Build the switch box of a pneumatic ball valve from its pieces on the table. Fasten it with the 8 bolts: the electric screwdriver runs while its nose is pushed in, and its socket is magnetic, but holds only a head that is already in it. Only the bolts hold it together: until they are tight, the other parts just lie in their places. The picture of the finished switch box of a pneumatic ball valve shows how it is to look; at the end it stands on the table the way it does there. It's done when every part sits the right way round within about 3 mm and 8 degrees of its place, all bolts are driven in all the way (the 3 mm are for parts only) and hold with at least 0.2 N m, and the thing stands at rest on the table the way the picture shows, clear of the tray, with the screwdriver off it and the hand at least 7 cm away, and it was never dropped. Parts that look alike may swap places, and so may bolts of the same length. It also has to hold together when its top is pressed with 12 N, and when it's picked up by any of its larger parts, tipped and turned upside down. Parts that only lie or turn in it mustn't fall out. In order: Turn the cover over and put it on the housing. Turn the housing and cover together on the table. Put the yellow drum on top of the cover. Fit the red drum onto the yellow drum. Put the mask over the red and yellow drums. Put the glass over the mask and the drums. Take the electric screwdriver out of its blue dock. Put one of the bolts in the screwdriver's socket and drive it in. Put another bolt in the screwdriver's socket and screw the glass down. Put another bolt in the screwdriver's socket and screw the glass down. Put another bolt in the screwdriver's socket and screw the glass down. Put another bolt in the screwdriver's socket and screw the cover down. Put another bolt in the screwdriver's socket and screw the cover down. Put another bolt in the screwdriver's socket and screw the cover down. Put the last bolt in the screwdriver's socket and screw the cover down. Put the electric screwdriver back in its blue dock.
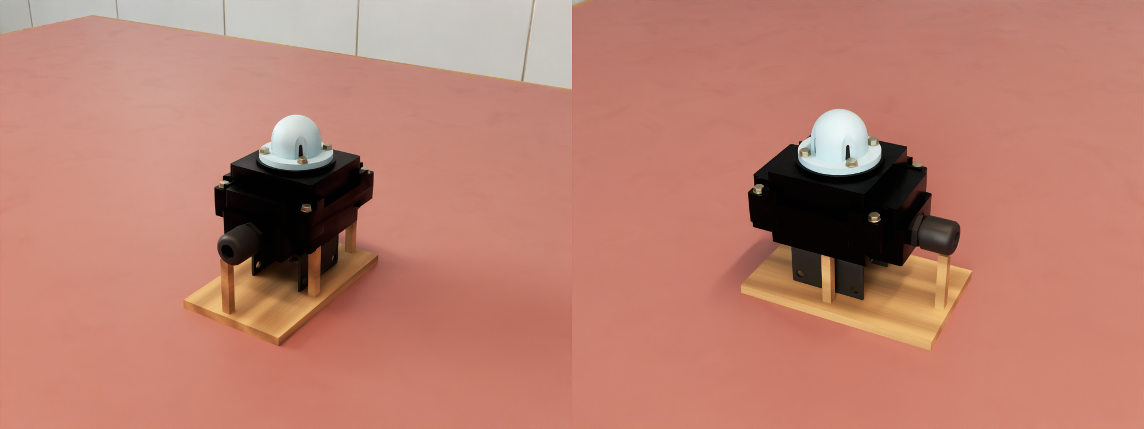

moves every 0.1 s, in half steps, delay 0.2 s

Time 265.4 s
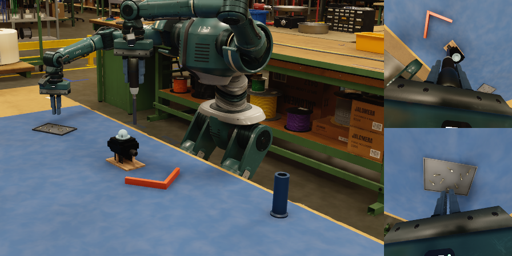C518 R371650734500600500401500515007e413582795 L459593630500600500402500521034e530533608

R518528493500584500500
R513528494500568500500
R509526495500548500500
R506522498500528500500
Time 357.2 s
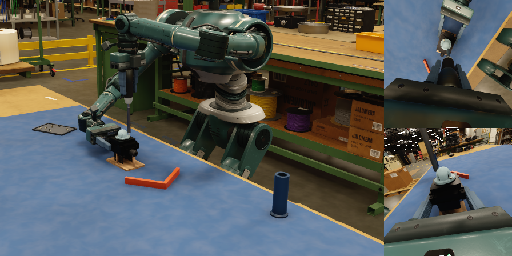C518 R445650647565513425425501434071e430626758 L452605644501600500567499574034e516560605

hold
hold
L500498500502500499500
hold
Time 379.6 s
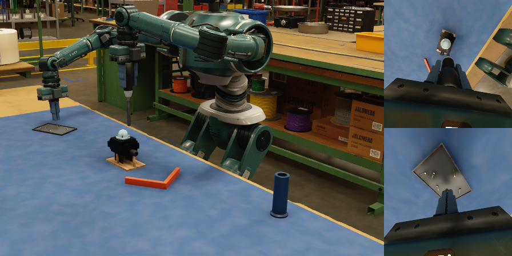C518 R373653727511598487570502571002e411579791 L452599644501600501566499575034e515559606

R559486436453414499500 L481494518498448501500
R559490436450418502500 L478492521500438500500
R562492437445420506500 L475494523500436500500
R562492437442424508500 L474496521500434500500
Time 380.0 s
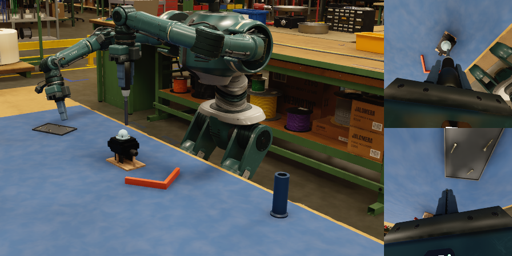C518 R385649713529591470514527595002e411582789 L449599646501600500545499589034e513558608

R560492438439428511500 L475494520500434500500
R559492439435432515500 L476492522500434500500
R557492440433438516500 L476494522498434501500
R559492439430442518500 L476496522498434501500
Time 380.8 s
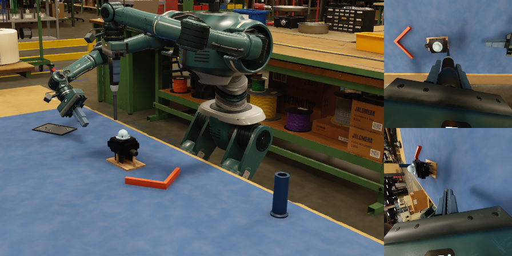C518 R410646687558558443435575511002e412596782 L440597655501600500452500588034e502554617

R554496440422472530500 L478506521500434500500
R555496437423478532500 L481512518498436501500
R553494441426484532500 L484518515498442501500
R548494451433490529500 L486520511501452502500
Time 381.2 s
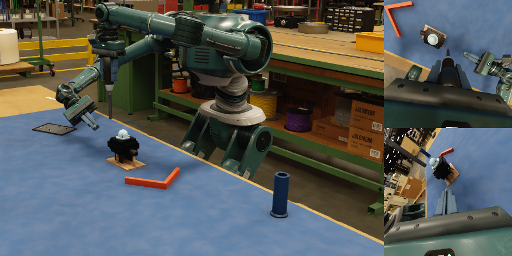C518 R421644674565536432426550456002e416608778 L435598659501600500417500555034e498552622

R533496465451494522500 L491520505501470502500
R521498478469496515500 L496520501500484500500
R508500491485498507500 L501516502
R503500497494500502500 L501510502
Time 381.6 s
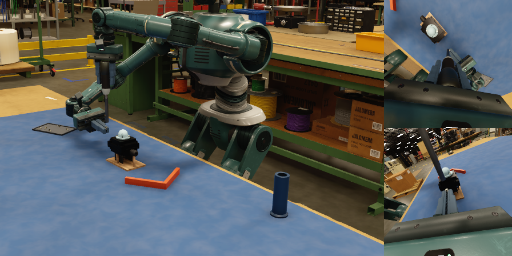C518 R431643663566515426425508435002e423620772 L432602662500600500403500523034e496553624

L502504499
hold
hold
hold
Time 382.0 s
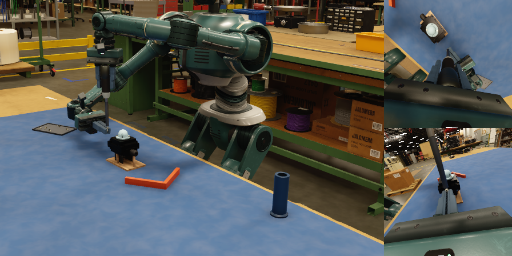C518 R432643662566512425425501434002e424621771 L433605662500600500402500521034e496555624

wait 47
L501500502
L500502503
L500504503
L500506503
L500506500500504500500
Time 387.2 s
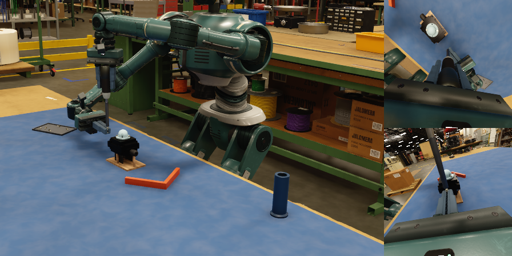C518 R432643662566512426425501434002e424621771 L433605662500600500402500521034e496555624

L500502500500522500500
L502500499500546500500
L503500497500570500500
L502502496502586499500
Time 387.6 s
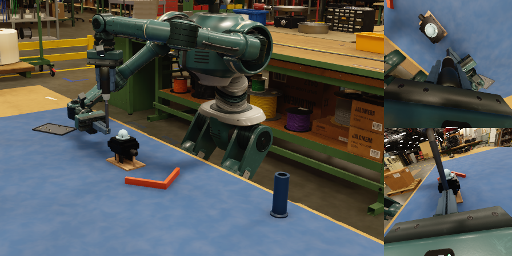C518 R432643662566513426425501434002e424621771 L432607662500600500404500527034e495556624

L499502498502594499500
L498500501500594500500
L500498503500594500500
L503498503503596500500
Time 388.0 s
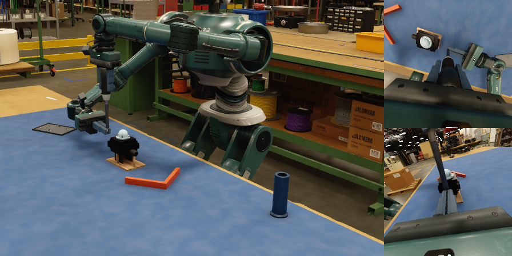C518 R432643662566513426425501434002e424621771 L432607662501600501435500576034e495557623

L501500502503596500500
L500500500503594500500
L500500500502592499500
L500498500502584499500
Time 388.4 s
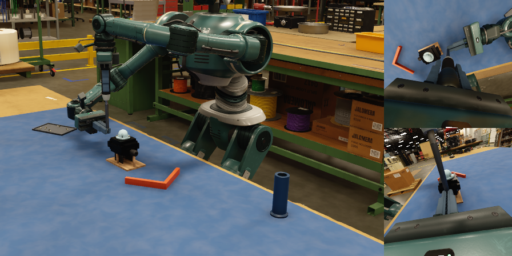C518 R432643662566512426425501434002e424621771 L432607662501600501499500600034e495559623

L500498500502572499500
L500498500503554500500
L501498502502530499500
hold
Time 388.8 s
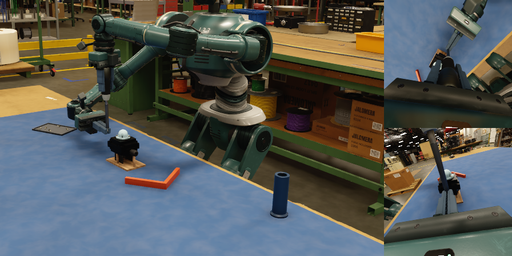C518 R432643662566512426425501434002e424621771 L431607662502600500556499583034e495560623

hold
hold
hold
hold
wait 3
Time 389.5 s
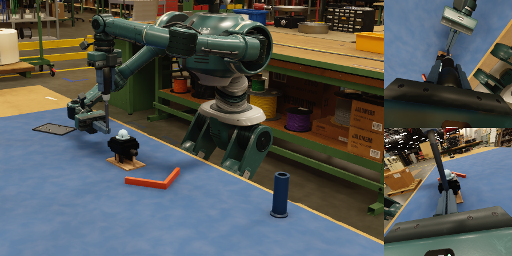C518 R432643662566512426425501434002e424621771 L431607662502600500567499575034e495561623

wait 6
R500500500500500500540
R500500500500500500540
R500500500500500500540
R500500500500500500540
R500500500500500500540
R502500499500500500540
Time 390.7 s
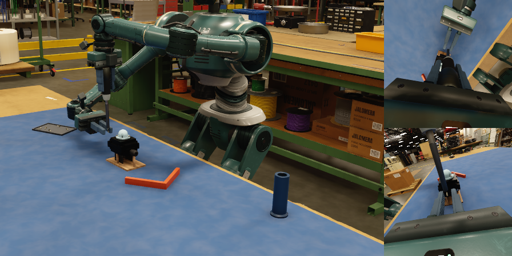C518 R432643662566512426425501434022e424621771 L431607662502600501567498575034e495561623

R502500499500500500540
R500500500500500500535
hold
hold
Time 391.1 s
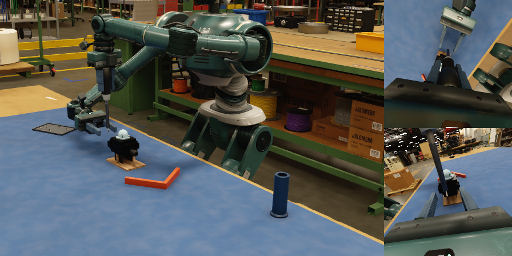C518 R432643662566512426425501434058e424621771 L431607662502600501567498575034e495561623

hold
hold
hold
L502490499
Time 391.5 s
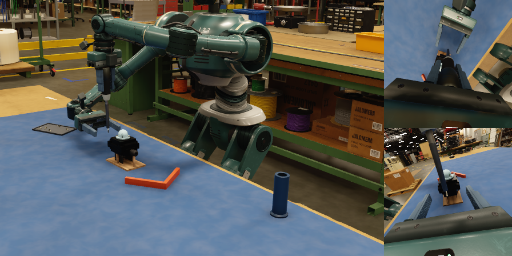C518 R432643662566512426425501434084e424621771 L431607662502600501567498575034e495561623

L503478497
R502500499 L512462490
R502502496 L526452481
R507506489 L543456467500500503500
R510512484501500502500 L556470455
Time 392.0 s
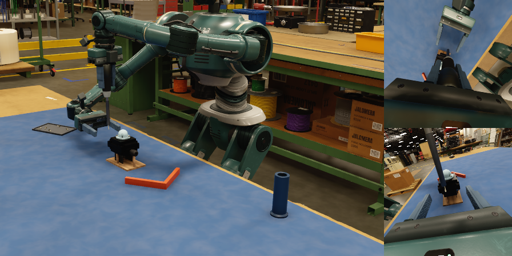C518 R432643662566512426425501434084e424621771 L432603661502600501567498574034e496559622

R516516479 L558492450
R518516478 L551512458
R521518475 L536524471500500500500
R523516474 L517526483
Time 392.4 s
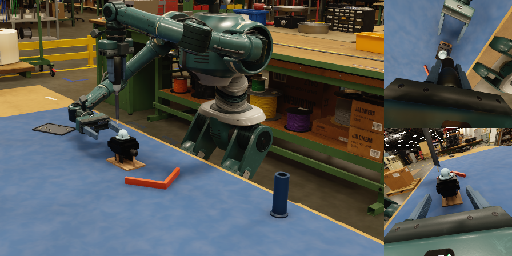C518 R434645659566513426425501434084e425623768 L443597653500600501567499574034e506556613

R526514471 L506520495
R529512469 L502512499
R530510468
R526508471 L500500500
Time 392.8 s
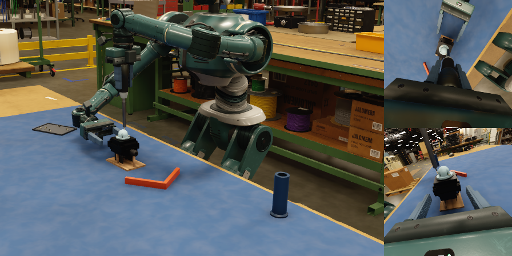C518 R439649653566513426425501434084e427625764 L448602649500600501567499574034e511560609

R518504480
R511500488
hold
hold
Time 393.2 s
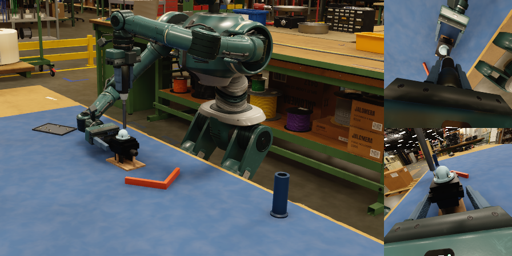C518 R444651648566513426425501434084e429627759 L448603649501600501567499575034e511560609

hold
R500500500500500500460
R500500500500500500460
R500500500500500500460
R500500500500500500460
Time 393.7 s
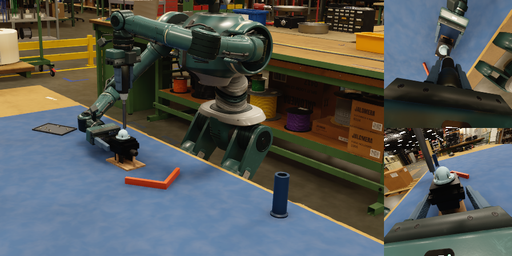C518 R445650647566513426425501434083e429627758 L448603649501600501567499575034e511560608

R498500501500500500490
R498500501500500500490
R498500501500500500490
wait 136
L498502501
L497504503
L497506503
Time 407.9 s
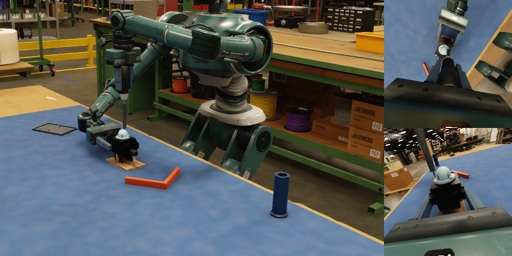C518 R445650647566513426425501434071e429627758 L448603649500600501567499575034e511560609

L498504501
L502502499
hold
hold
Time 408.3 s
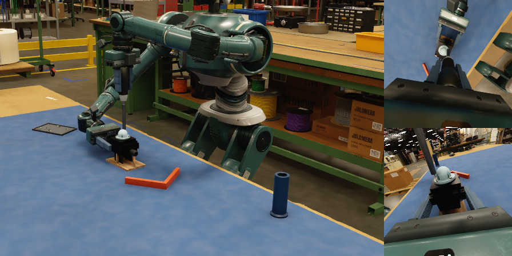C518 R445650647566513426425501434071e429627758 L447604649501600501567499574034e511561609

L498498501
hold
L500498500
L502500499
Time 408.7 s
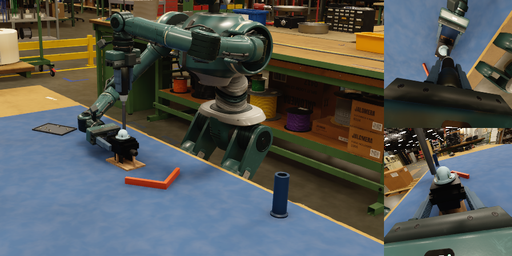C518 R445650647566513426425501434071e429627758 L448604649500600501567499575034e511561609

hold
hold
L501500502
L501502502
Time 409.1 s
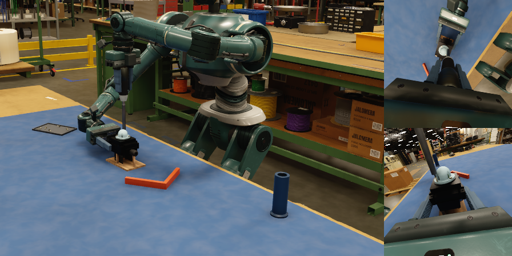C518 R445650647566513426425501434071e429627758 L448604649500600501567499575034e511561608

L501506502
L498508501
L498508501
hold
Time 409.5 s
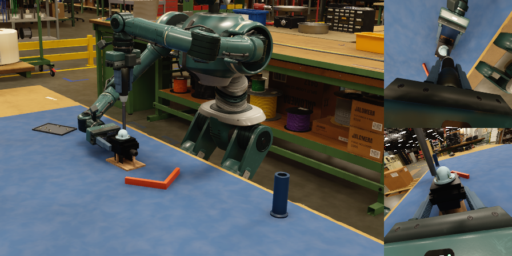C518 R445650647566513426425501434071e429627758 L448605649500600501567499575034e511561608

hold
hold
hold
L500498500502500499500
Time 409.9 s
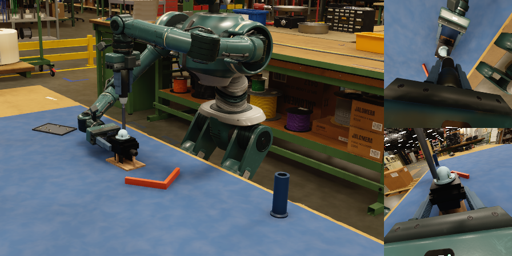C518 R445650647566513426425501434071e429627758 L447606649500600500567500575034e511562609

hold
L501502502
L501508502
L501512502
L500514500
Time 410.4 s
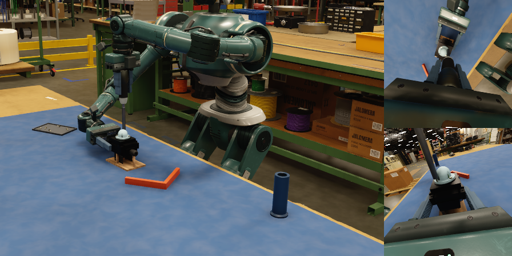C518 R445650647566513426425501434071e429627758 L447606649500600501567499575034e511562608

hold
hold
L501510502
hold
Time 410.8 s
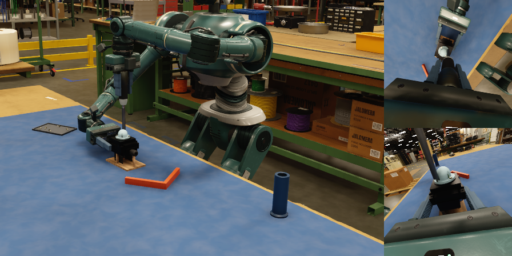C518 R445650647566513426425501434071e429627758 L447607649500600501567499575034e511562608

hold
L500510500
L500512500
hold
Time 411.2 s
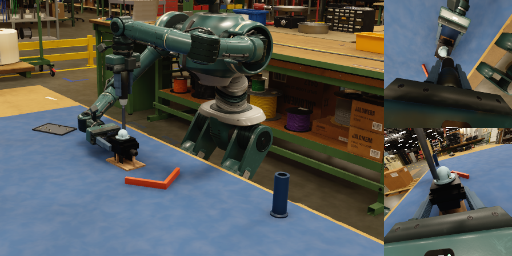C518 R445650647566513426425501434071e429627758 L447607649500600500567500575034e511562608

hold
hold
hold
L501512502
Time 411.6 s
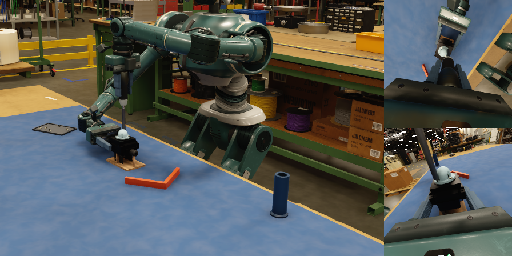C518 R445650647566513426425501434071e429627758 L447608649500600501567499575034e511563608

hold
hold
hold
hold
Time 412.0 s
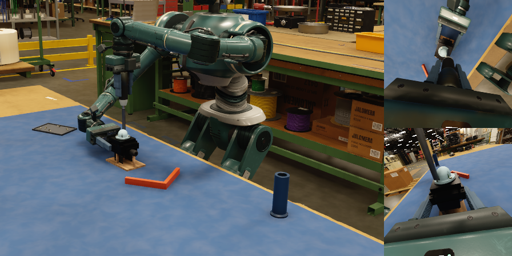C518 R445650647566513426425501434071e429627758 L447608649500600500567500575034e511563608

hold
hold
hold
L500512500
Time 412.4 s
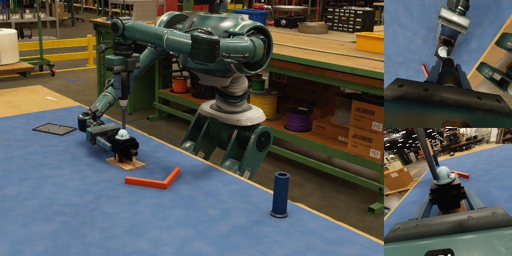C518 R445650647566513426425501434071e429627758 L447608649500600500567500575034e511563608

hold
hold
hold
hold
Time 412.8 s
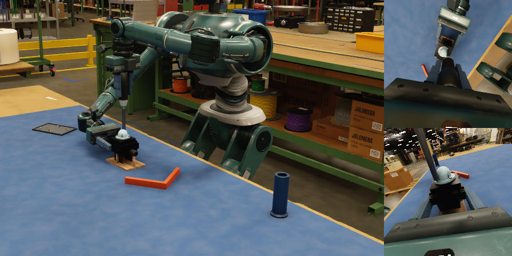C518 R445650647566513426425501434071e429627758 L447608649500600501567499575034e511563608

L500512500
hold
hold
hold
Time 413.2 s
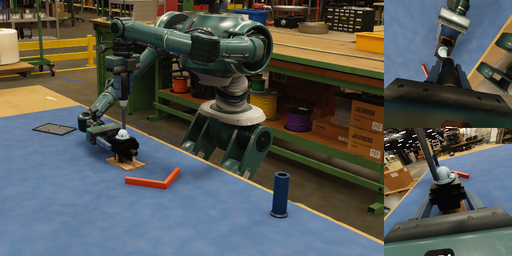C518 R445650647566513426425501434071e429627758 L447608649500600501567499575034e511563608

L501512502
hold
hold
L500512500
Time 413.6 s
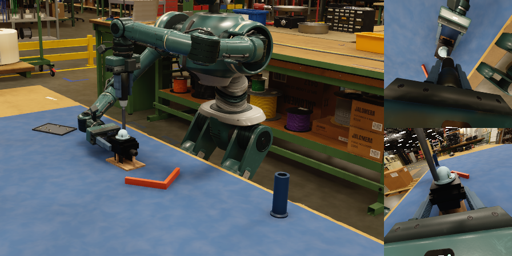C518 R445650647566513426425501434071e429627758 L447608649500600501567500575034e511563608

hold
hold
L501512502
hold
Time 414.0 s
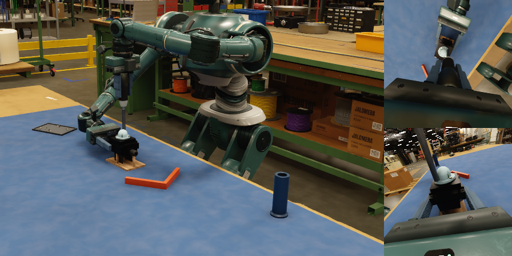C518 R445650647566513426425501434071e429627758 L447609649500600501567499575034e511563608

hold
L500512500
hold
hold
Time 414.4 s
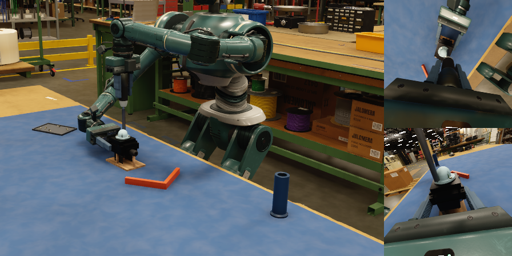C518 R445650647566513426425501434071e429627758 L447609649500600500567500575034e511563608

L501512502
hold
hold
L500512500
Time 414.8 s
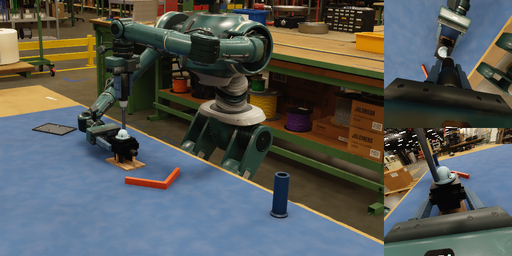C518 R445650647566513426425501434071e429627758 L447609649500600501567499575034e511563608

hold
hold
L501512502
hold
